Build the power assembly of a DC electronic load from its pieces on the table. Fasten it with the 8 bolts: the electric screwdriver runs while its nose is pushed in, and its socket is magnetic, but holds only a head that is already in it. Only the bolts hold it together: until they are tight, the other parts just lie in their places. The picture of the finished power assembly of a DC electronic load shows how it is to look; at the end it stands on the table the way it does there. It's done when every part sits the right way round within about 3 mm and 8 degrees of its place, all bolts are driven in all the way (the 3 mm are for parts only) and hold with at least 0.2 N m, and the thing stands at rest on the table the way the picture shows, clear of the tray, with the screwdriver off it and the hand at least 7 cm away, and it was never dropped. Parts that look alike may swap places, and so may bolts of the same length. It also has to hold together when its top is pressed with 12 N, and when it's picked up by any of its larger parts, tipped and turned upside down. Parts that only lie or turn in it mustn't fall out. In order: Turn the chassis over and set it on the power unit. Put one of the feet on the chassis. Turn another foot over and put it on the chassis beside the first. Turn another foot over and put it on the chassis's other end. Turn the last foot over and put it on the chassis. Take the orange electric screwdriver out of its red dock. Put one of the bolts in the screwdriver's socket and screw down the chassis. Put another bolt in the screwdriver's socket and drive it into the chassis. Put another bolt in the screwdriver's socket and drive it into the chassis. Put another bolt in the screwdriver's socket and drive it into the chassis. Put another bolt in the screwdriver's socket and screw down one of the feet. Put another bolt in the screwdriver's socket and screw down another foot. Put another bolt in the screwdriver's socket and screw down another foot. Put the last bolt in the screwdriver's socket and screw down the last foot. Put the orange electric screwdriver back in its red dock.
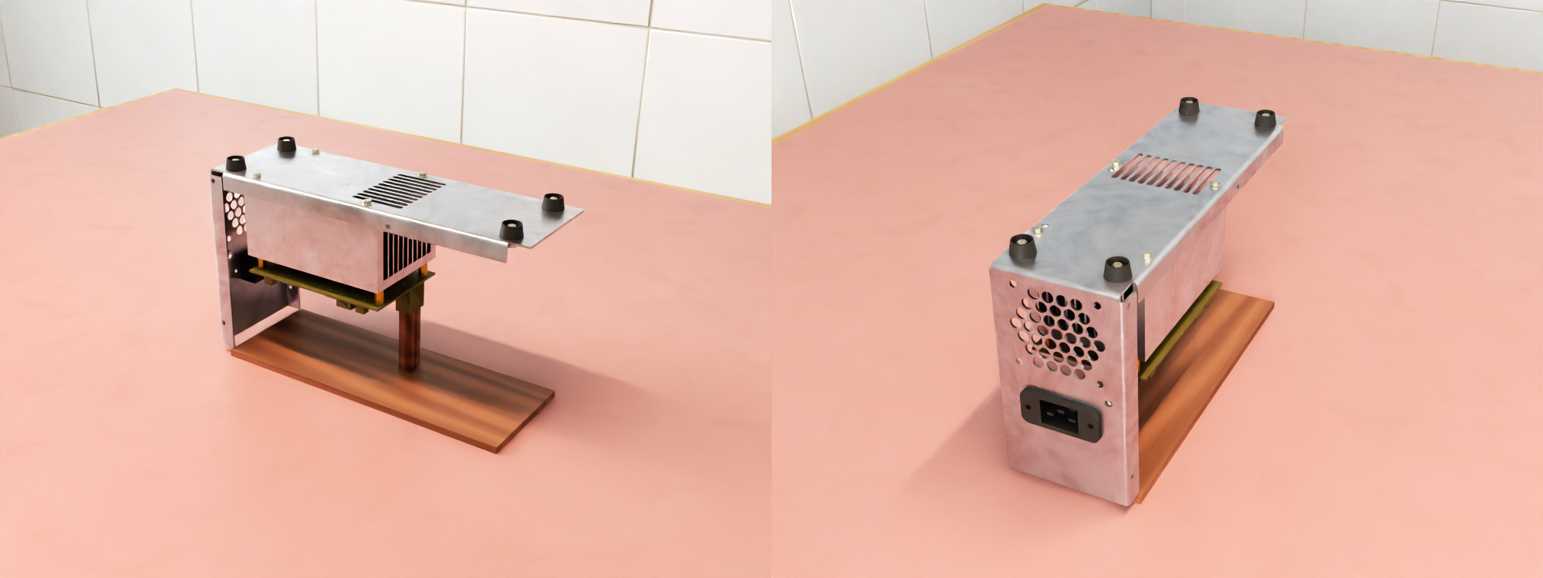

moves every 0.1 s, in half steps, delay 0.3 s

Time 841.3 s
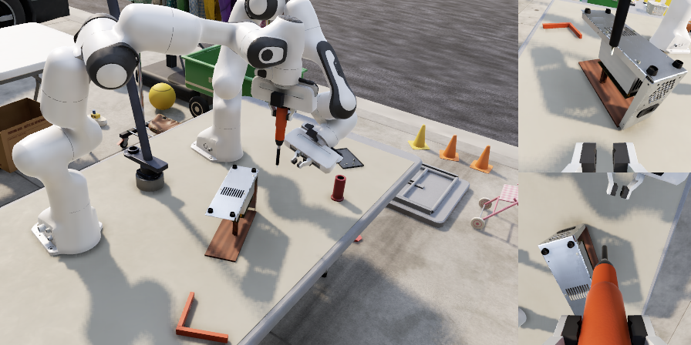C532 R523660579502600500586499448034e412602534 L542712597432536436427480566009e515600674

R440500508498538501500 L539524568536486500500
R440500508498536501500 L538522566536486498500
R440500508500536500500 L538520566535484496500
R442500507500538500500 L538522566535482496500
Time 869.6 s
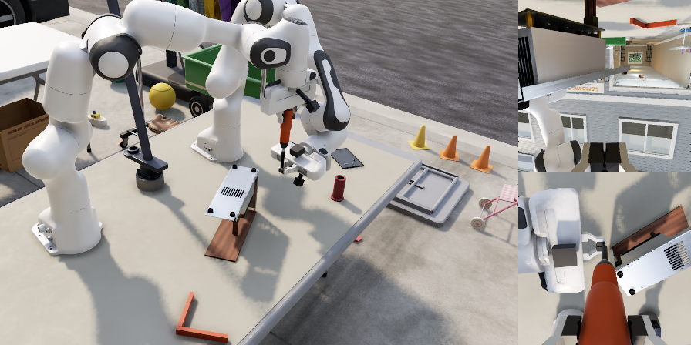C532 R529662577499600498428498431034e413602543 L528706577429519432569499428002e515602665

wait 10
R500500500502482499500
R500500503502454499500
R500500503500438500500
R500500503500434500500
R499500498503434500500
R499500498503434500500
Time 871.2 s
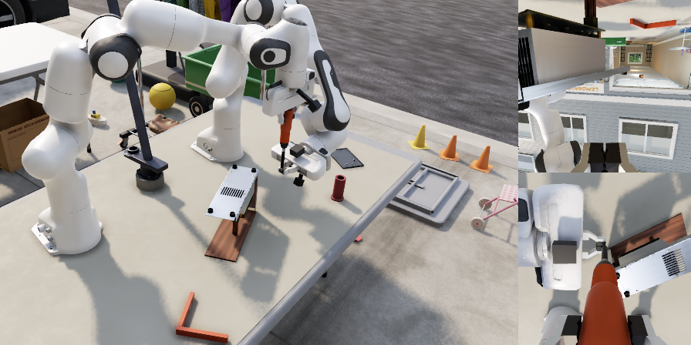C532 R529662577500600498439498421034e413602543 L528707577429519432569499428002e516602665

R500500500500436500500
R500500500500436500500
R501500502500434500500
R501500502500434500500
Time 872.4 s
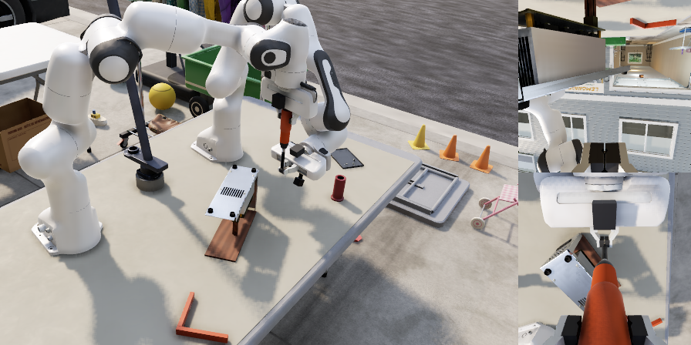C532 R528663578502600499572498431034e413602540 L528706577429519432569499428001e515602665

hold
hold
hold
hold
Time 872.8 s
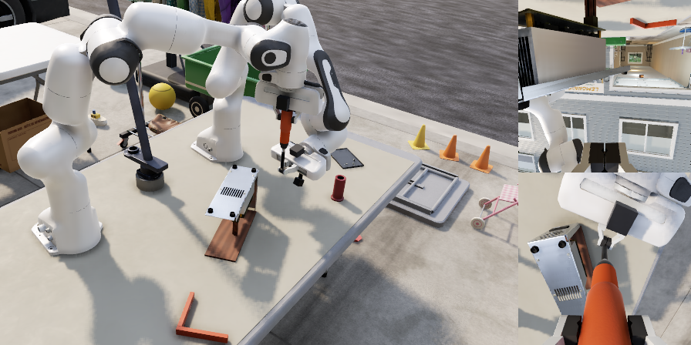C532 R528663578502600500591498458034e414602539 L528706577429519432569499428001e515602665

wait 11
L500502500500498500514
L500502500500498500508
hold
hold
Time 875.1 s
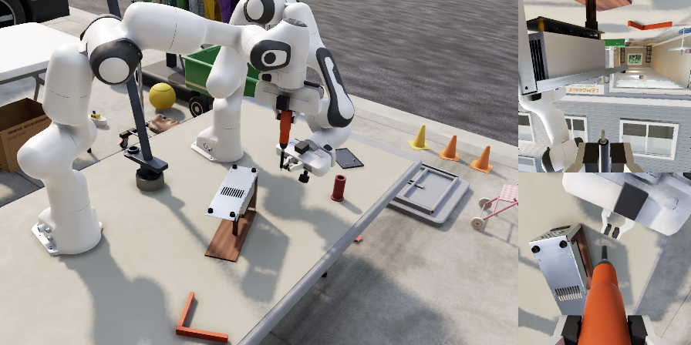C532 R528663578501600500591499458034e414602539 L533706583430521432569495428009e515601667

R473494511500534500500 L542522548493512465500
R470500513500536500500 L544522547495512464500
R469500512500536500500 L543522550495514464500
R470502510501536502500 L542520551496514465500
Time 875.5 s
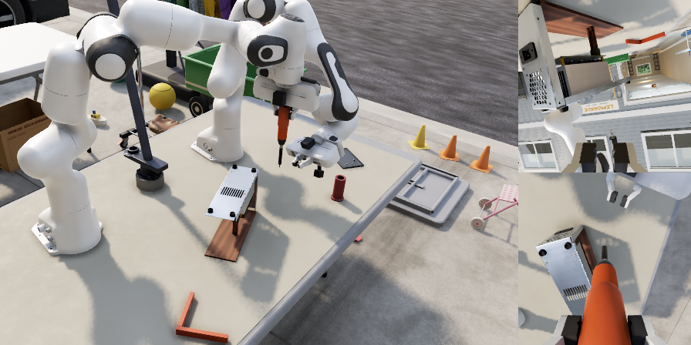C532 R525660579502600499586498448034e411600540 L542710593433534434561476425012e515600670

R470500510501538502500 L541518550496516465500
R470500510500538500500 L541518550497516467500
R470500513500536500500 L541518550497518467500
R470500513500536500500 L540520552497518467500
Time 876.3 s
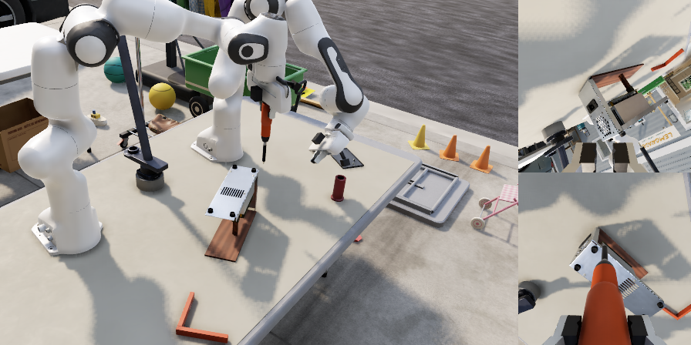C532 R513661584502600499546499411034e399595544 L559718615443561445523447418012e514599674

R486524505500516500500 L542518548501522469500
R494520502 L542520551501522469500e505502514
L542520551501524472500
L539520551502524473500
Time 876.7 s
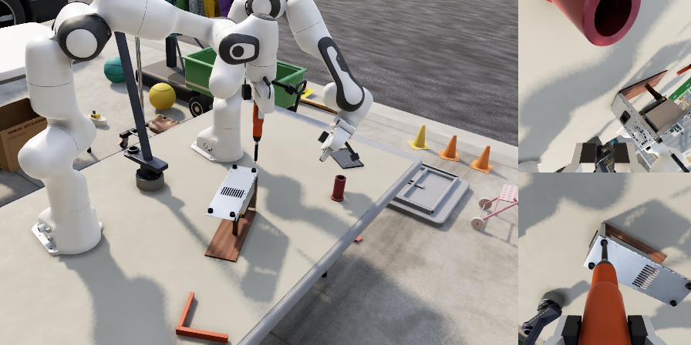C532 R507663586501600500523499403034e394594546 L568722625450572452498443418012e515599675

L539518548504526472500
L539520548504526472500
L541522547505526474500
L542520548505526474500
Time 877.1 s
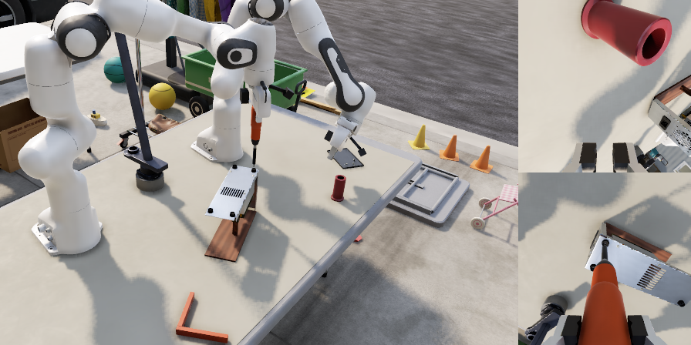C532 R506665586501600499520499402034e393594546 L576726636459582460472447420012e516600677

L542518548506528475500
R500498500500502500500 L541516550507528477500
L539516548507528477500
L541516550507528477500
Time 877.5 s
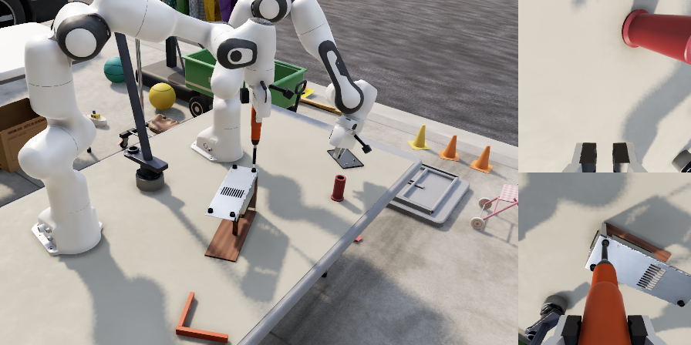C532 R506665586501600499520499402034e393594546 L585730646469590470447457427012e519601678

L541518550509530478500
L539518551510530480500
L540516552510530480500
L541516550513530480500
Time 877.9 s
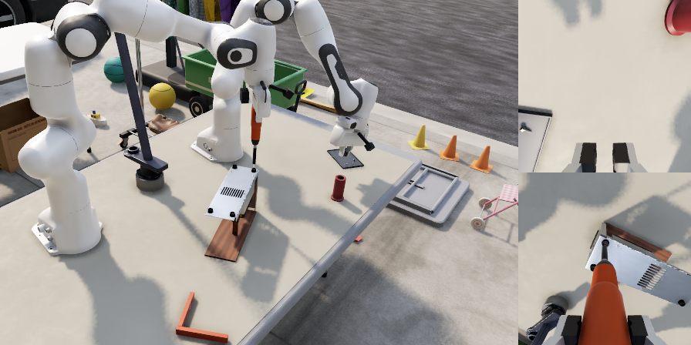C532 R506665586501600499519499402034e393594546 L594734656479596480427471439012e521603680

L541522547513530480500
L538532544512528483500
L535540539512524486500
L522544526508516491500
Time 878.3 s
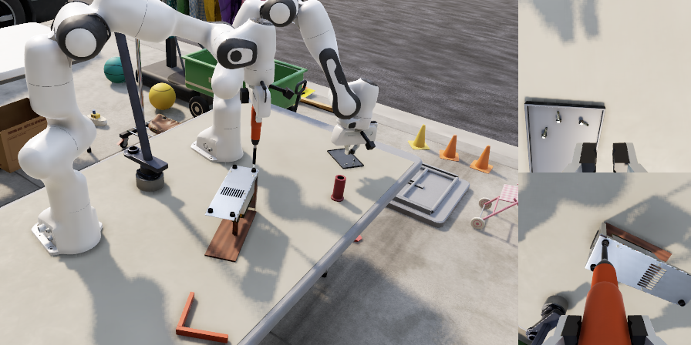C532 R506665586501600499519499402034e393594546 L602737667489599490411486456012e525605681

L510542513
L502526506
L500510500
L500498500500500497500
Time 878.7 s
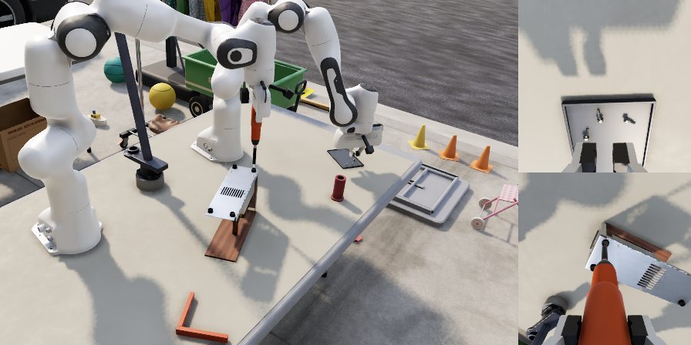C532 R506665586501600499519499402034e393594546 L609744675498600499404498472012e532610681

L499500498
hold
hold
hold
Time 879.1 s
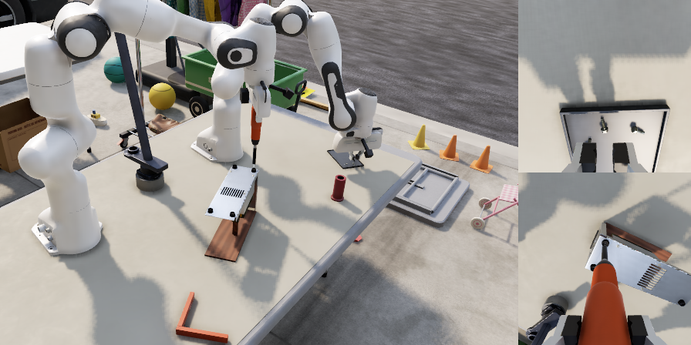C532 R506665586501600499519499402034e393594546 L609748675499600500404499472012e534612681

hold
hold
hold
hold
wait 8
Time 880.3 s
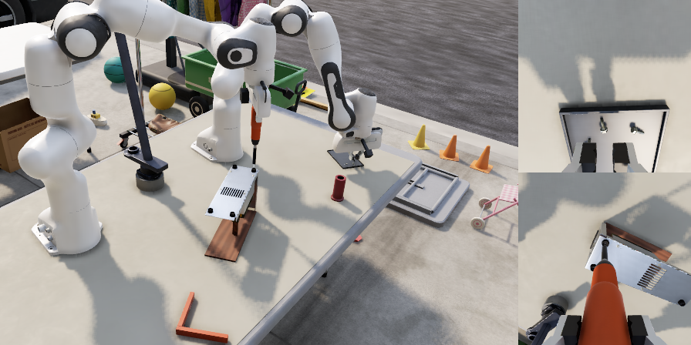C532 R506665586501600499519499402034e393594546 L609748675499600500404499472012e534612681

hold
hold
hold
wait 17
R500502497 L500508500
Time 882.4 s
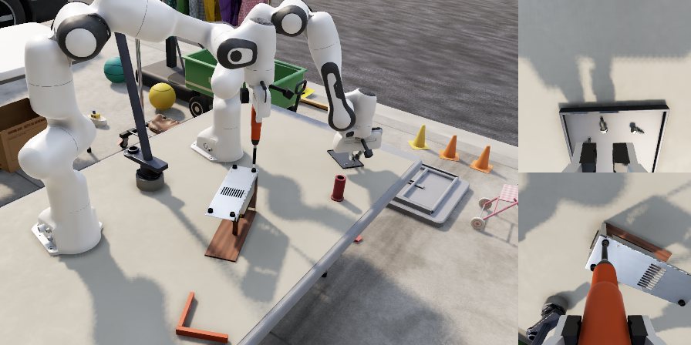C532 R506665586501600499519499402034e393594546 L609748675499600500404499472012e534612681

R500508497 L500516500
R502508499 L498522501
R500506500 L500518500
R500504500 L500512500
R500504500 L499510498
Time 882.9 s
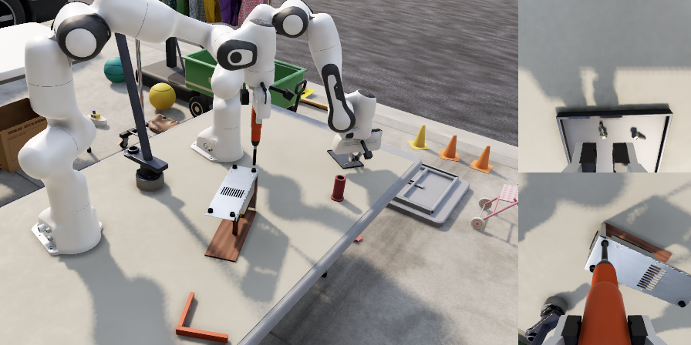C532 R507667586501600499519499402034e394594546 L609750675499600500404499472012e535613681

R500504500 L500508500
L500506500
R501502502 L501504502
R503502500 L500504500
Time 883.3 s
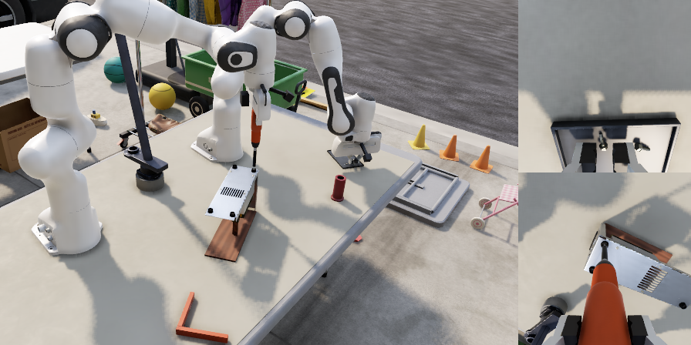C532 R507668586501600499519499402034e394594546 L609752675499600500404499472012e536614681

L500504500
R499502498 L502504499
hold
R499504498 L500502500
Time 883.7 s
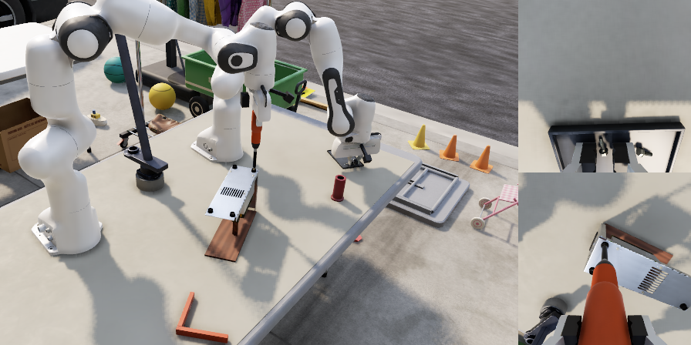C532 R507669586501600499520499402034e394594546 L609753675499600500404499472012e537615681

hold
L500502500500502500488
hold
R500504500500500500500
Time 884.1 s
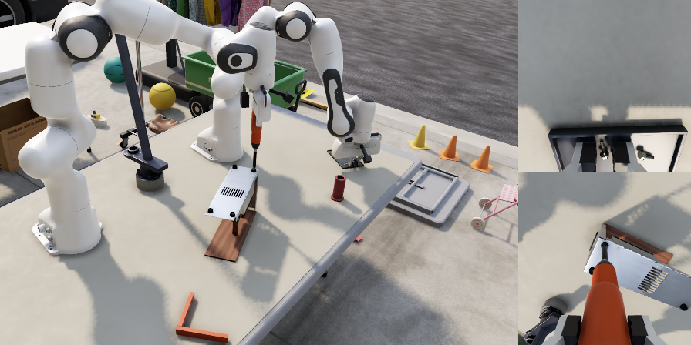C532 R507669586501600500520499402034e394594546 L609754675499600500404499472012e538616681

L500500500
hold
hold
hold
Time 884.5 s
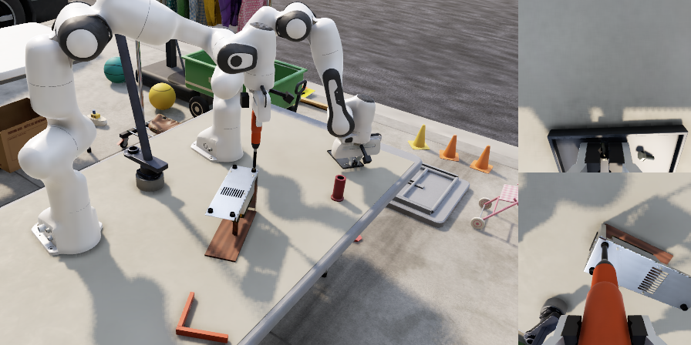C532 R507669586501600500519499402034e394594546 L609754675499600500404499473006e538616681

hold
hold
hold
hold
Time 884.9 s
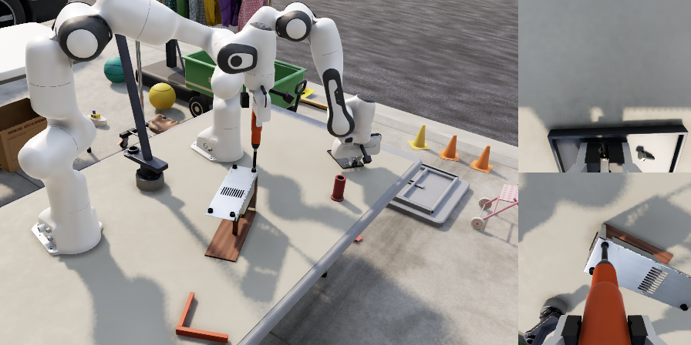C532 R507669586501600500519499402034e394594546 L609754675499600500404499473006e538616681

hold
L500496500
L498488501
L498484507500504500500
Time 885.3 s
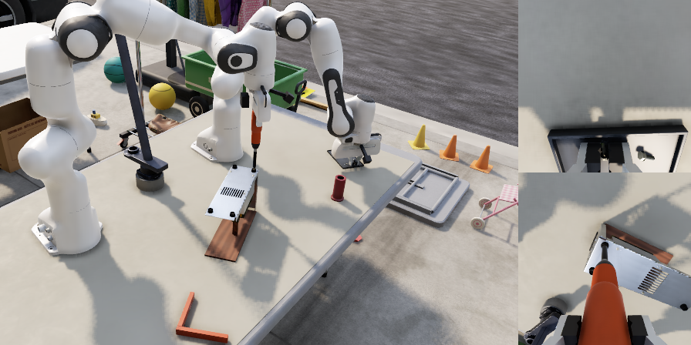C532 R507669586501600500519499402034e394594546 L609754675499600500404499473006e538616681

L493490518500512500500
L489496526498520501500
L486500531498524501500
L486500531500522500500
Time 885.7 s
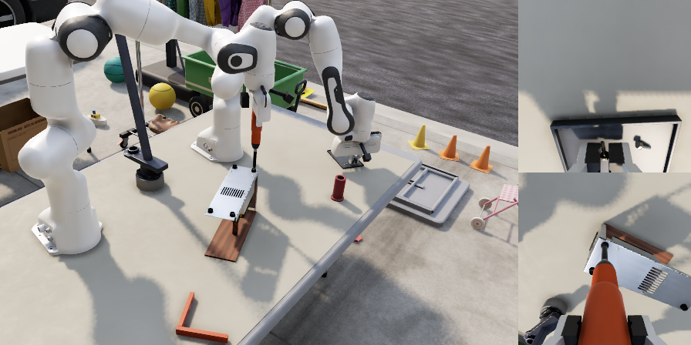C532 R507669586501600500519499402034e394594546 L609752676499600500403499475006e536614681

L486500528500520500500
L490502523500518500500
L495508514
L496512505501504502500
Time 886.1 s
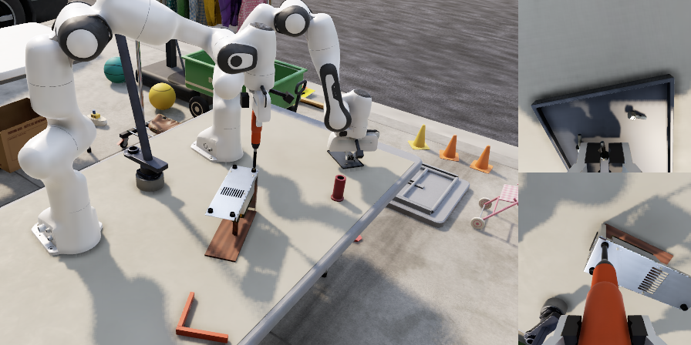C532 R507669586501600500519499402034e394594546 L606752682499600500400499491006e535613685

L498510501
L500506500
hold
L502502499
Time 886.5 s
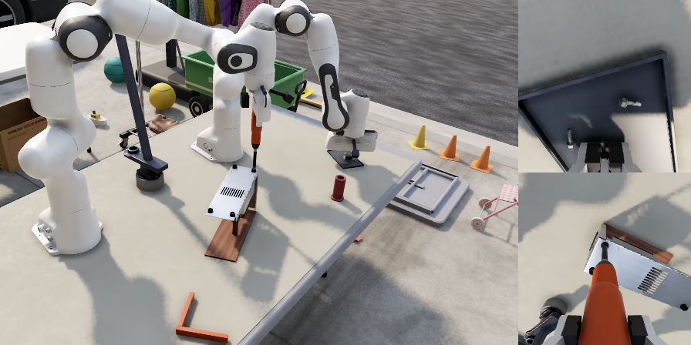C532 R507669586501600500519499402034e394594546 L605753685498600500400498498006e536613687

hold
L500502500500500500514
L500500500499500498506
hold
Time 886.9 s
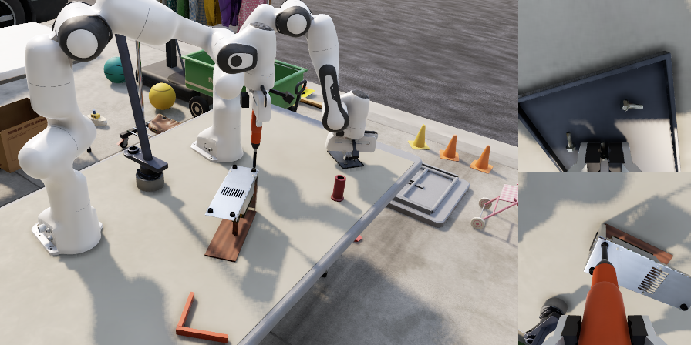C532 R507669586501600500519499402034e394594546 L605754685498600500400498498006e536614687

L500502500500500500500
hold
hold
hold
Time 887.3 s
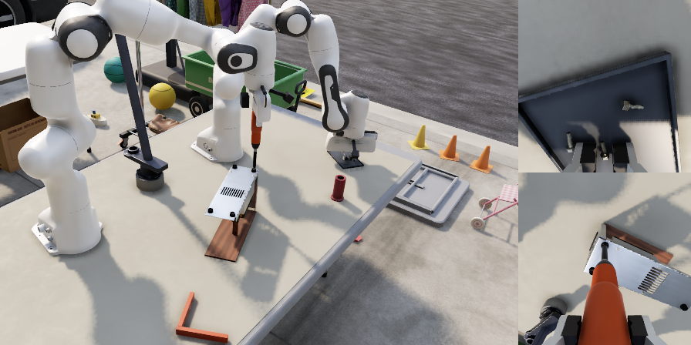C532 R507669586501600500519499402034e394594546 L605754685499600500400499498012e536614688

hold
hold
hold
L500494500
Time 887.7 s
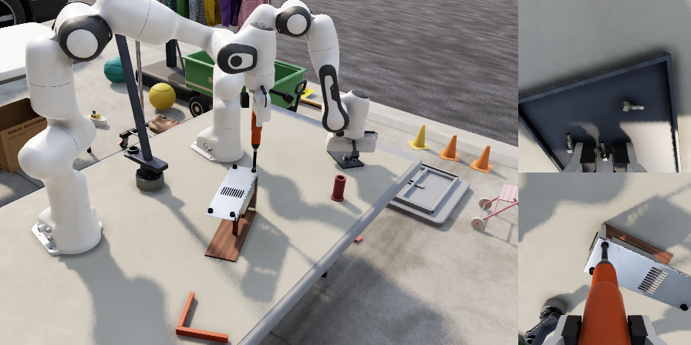C532 R507669586501600500519499402034e394594546 L605754685499600500400499498012e536614687

L500482500
L501470494
L501468484
L501476482
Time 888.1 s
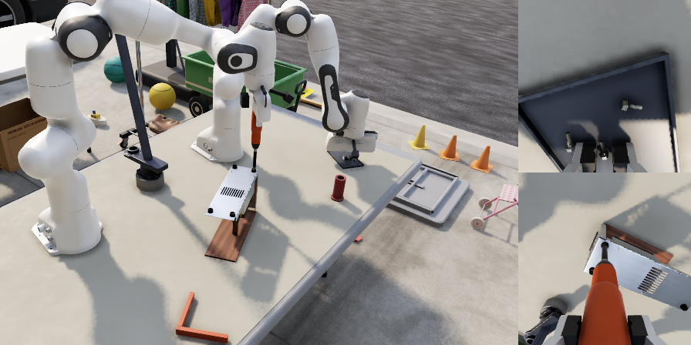C532 R507669586501600500519499402034e394594546 L605753685499600500400499498012e536614687

L501488489
hold
hold
L500500500500500500497
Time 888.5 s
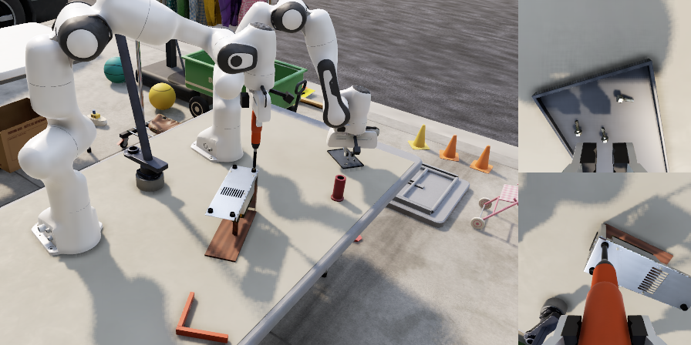C532 R507669586501600500519499402034e394594546 L606748682499600500400499498012e532610686

L500500500500500500505
hold
hold
hold
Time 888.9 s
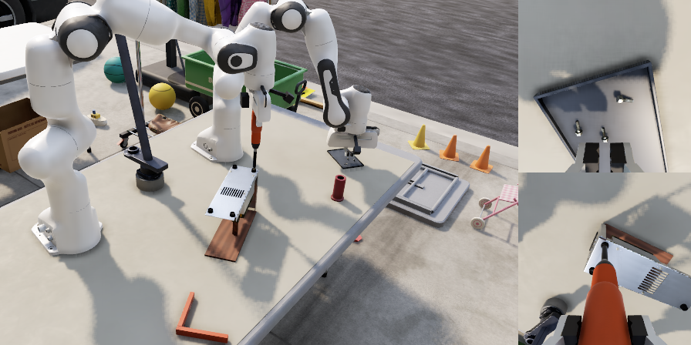C532 R507669586501600500519499402034e394594546 L606748682499600500400499498007e532610686

hold
hold
hold
hold
